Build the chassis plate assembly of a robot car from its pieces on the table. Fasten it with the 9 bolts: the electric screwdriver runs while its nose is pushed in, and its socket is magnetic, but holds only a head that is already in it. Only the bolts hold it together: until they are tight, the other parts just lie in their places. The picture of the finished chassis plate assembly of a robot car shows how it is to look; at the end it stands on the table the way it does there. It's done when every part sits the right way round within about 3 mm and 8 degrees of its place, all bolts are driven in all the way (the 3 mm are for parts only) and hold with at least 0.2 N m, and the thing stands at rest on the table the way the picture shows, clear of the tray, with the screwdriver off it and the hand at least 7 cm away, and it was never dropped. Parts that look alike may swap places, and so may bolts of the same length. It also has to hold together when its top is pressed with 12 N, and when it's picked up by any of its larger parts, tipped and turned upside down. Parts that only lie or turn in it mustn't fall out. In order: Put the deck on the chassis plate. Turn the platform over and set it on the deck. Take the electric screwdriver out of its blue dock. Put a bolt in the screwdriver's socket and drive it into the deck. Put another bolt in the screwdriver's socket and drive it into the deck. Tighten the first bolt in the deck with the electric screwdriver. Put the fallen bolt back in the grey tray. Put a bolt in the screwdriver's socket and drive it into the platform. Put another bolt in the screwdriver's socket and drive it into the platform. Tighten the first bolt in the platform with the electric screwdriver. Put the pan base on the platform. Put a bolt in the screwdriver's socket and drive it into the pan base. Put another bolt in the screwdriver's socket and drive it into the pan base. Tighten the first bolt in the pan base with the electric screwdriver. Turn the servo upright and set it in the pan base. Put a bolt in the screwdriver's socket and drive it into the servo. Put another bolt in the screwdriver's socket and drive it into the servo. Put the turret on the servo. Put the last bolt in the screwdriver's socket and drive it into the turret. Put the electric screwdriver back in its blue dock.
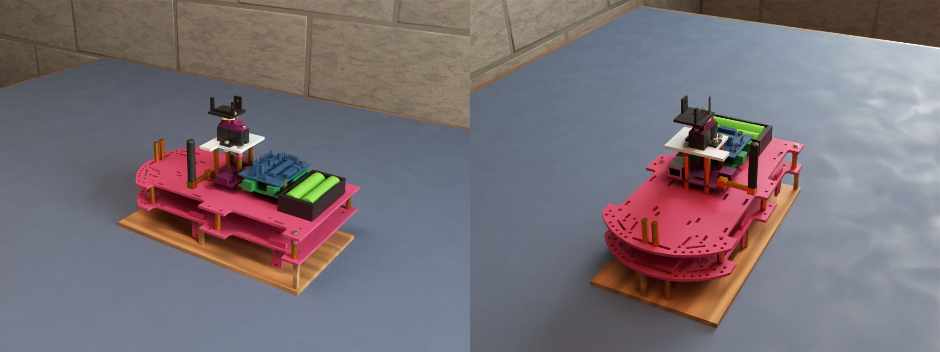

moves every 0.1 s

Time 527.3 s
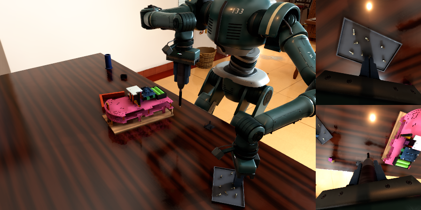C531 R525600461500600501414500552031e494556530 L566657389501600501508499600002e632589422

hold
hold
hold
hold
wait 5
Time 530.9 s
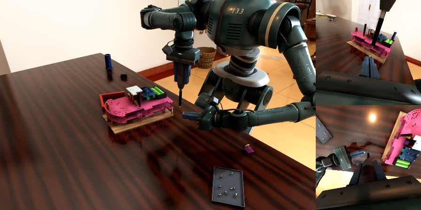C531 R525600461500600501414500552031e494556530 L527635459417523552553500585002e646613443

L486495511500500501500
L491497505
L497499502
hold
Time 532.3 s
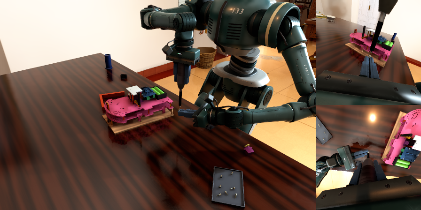C531 R525600461500600501414500552031e494556530 L524634461417522551553501585002e643614443

hold
hold
hold
hold
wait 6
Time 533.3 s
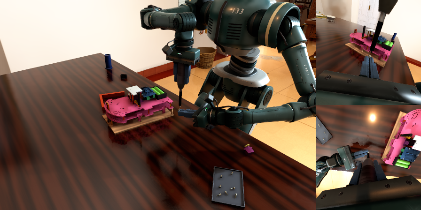C531 R525600461500600501414500552031e494556530 L524634461417522551553501585002e643614443

hold
hold
hold
hold
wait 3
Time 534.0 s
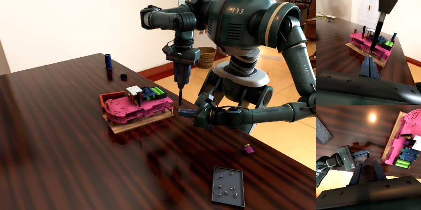C531 R525600461500600501414500552031e494556530 L524634461417522551553501585002e643614443

hold
hold
hold
hold
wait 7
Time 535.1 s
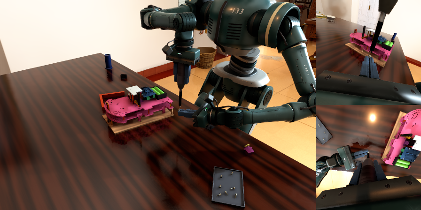C531 R525600461500600501414500552031e494556530 L524634461417522551553501585002e643614443

hold
hold
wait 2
R500501500
R499506500
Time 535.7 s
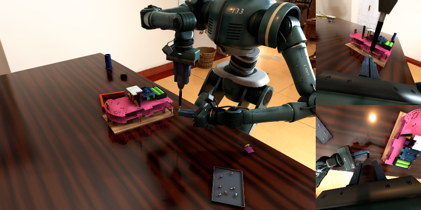C531 R525601461500600501414500552031e494556530 L524634461417522551553501585002e643614443

R499510500
R499511500
R500510500
hold
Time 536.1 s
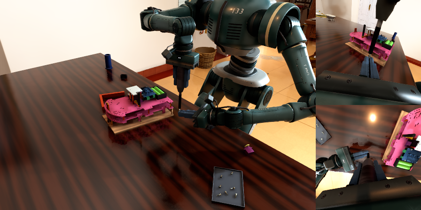C531 R525604461501600501414500552031e494558530 L524635461417523551553500585002e643614443

hold
hold
hold
R500504501
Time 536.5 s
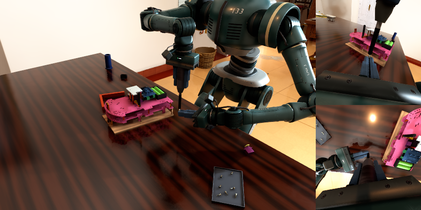C531 R525604461500600501414500552031e494558530 L524635461417523551553500585002e643614443

L500497500
R500505501
hold
hold
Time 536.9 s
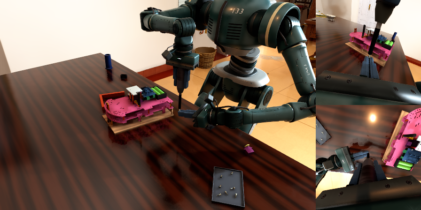C531 R525605461500600500414500551031e494558530 L524635461417523551553500585001e643614443

R500504500
hold
R501505500
hold
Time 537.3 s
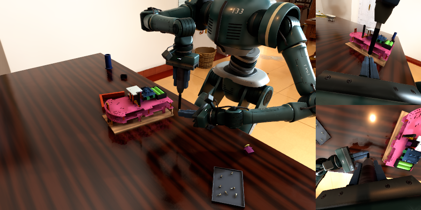C531 R525605461500600501414500552031e494558530 L524635461417523551553500585002e643614443

hold
hold
hold
R501504500
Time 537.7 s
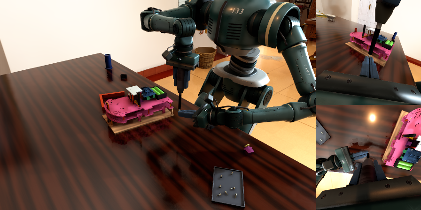C531 R525605461500600501414499552031e494558530 L524635461417524551553501585001e643614443

hold
Re499495501
hold
hold
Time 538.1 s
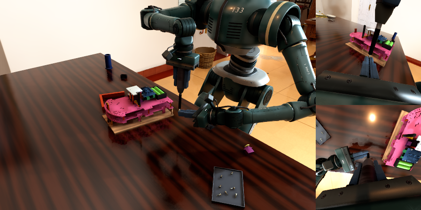C531 R525605461500600501414499552031e494556530 L524634461417523551553501585001e643613443

hold
R500503500
R501500500
R501499500
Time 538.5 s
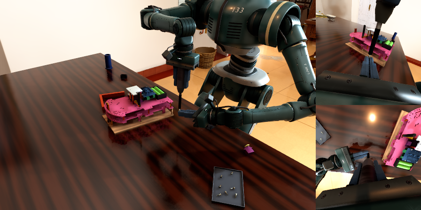C531 R525604461500600501414499552031e494556530 L524635461417523551553501585001e643614443

hold
hold
hold
hold
hold
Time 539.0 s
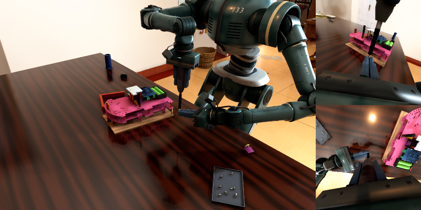C531 R525604461500600501414499552031e494556530 L524634461417523551553501585001e643614443

hold
hold
hold
hold
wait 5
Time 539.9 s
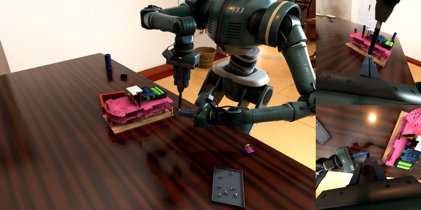C531 R525604461500600501414499552031e494556530 L524634461417523551553501585001e643614443

hold
hold
hold
hold
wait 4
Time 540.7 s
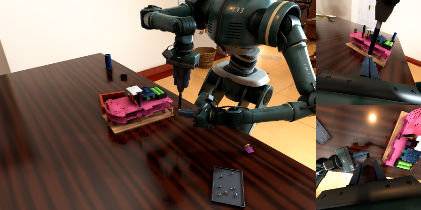C531 R525604461500600501414500552031e494556530 L524634461417523551553501585001e643614443

hold
hold
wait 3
R500504501
hold
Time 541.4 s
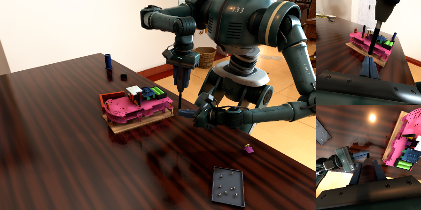C531 R525604461500600501414500552031e494556530 L524634461417523551553501585001e643614443

R501504500
R501504500
hold
R501505501
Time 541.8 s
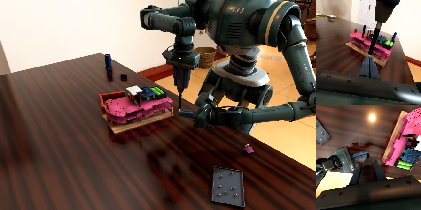C531 R525604461500600501414499552031e494556530 L524635461417523551553500585001e643614443

hold
hold
hold
R500504499
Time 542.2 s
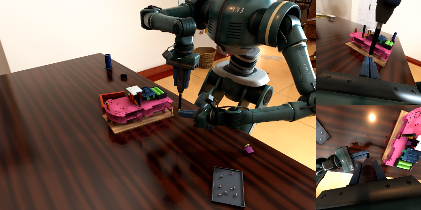C531 R525605461500600501414499552031e494556530 L524635461417523551553501585002e643614443

hold
R501505500
hold
R501504500
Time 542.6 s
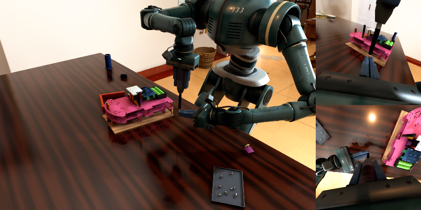C531 R525605461500600501414499552031e494556530 L524635461417523551553500585002e643613443

hold
hold
hold
hold
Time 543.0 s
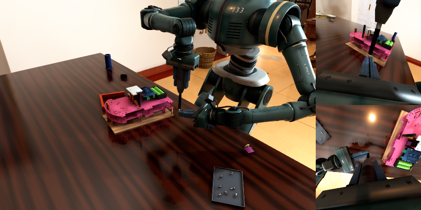C531 R525605461500600501414499552031e494556530 L524635461417523551553501585002e643613443

hold
hold
R501502500
R501500500
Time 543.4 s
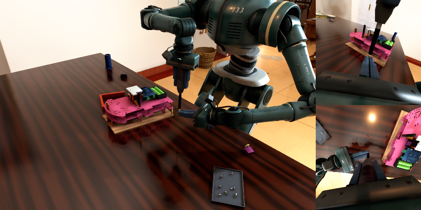C531 R525605461500600502414499552031e494556530 L524635461417523551553501585002e643613443

R501499500
hold
hold
hold
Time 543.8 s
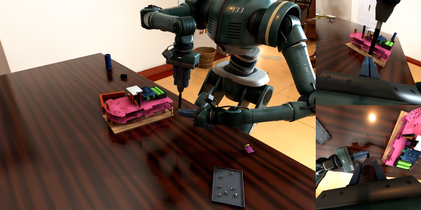C531 R525604461500600501414499552031e494556530 L524634461417523551553501585002e643614443

hold
hold
hold
hold
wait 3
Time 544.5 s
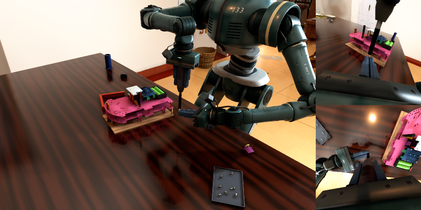C531 R525604461500600501414499552031e494556530 L524634461417523551553501585002e643614443

hold
hold
hold
hold
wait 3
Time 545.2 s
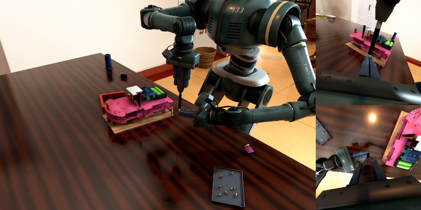C531 R525604461500600501414500552031e494556530 L524634461417523551553501585002e643614443

hold
hold
hold
hold
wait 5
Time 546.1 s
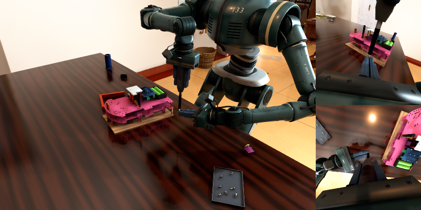C531 R525604461500600501414499552031e494556530 L524634461417523551553501585002e643614443

R501498500
R501493500
R501491500
R500490500
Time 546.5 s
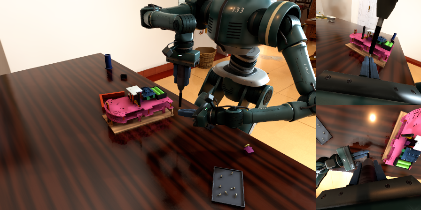C531 R525601461500600501414500552031e494555530 L524634461417522551553501585002e643614443

R500493500
hold
hold
hold
hold
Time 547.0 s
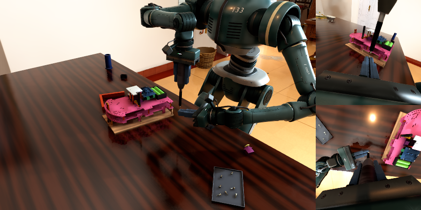C531 R525600461500600501414500552031e494554530 L524634461417522551553501585002e643614443

hold
hold
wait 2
L499500500502500504500
L499499501506501510500
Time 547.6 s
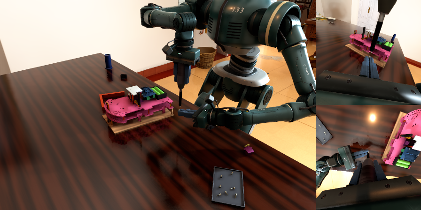C531 R525600461500600501414500552031e494554530 L524634461417518552553501585002e643615445

R500499500 L499499501508500512500
L499498500507499511500
L499499500504500508500
L500500500502500504500
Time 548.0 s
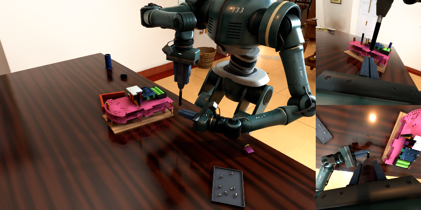C531 R525600461500600501414500552031e494554530 L523634461415501553553501585002e641622454

hold
hold
hold
hold
hold
